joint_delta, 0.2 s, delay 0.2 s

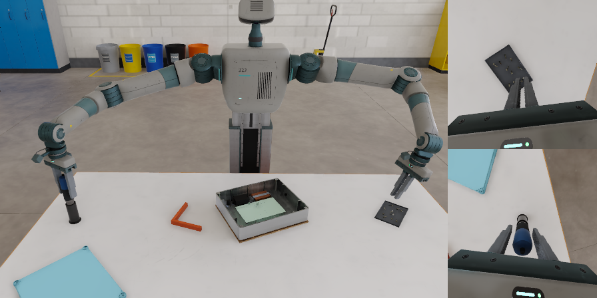R joints 49 73 -50 62 -100 85 16, 518 -752 142, 0 0 -100, -50 -87 0, 56. L joints 51 85 -80 91 102 -63 -64, 418 591 69, -5 -26 -96, -89 -43 16, 10. Torso joints 768. Base. Camera 1604 -110 896, -89 -2 -46, -2 100 -1

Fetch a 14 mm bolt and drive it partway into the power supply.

L471495510470549505140500 B500500500
